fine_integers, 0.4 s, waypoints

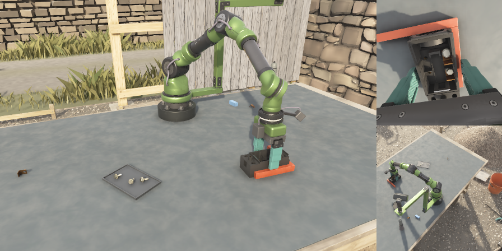R 510 101 39, 0 0 -100, 100 -7 0, 76. Camera 1104 -386 493, -84 33 -43, 37 93 -1
51036,10061,3934,22943,21448,84,7600

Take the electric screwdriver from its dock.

50933,10006,5987,22874,21519,100,7600
